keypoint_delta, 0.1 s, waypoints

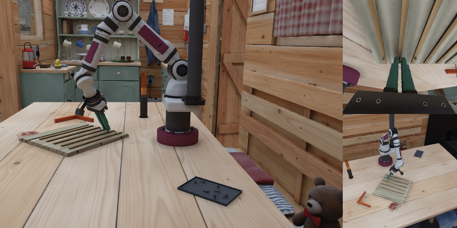R -263 348 1258, 22 86 45, -82 -9 57, 6. Camera 1149, 1 22 98, 100 -2 0

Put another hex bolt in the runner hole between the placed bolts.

R500502500495500503505501497
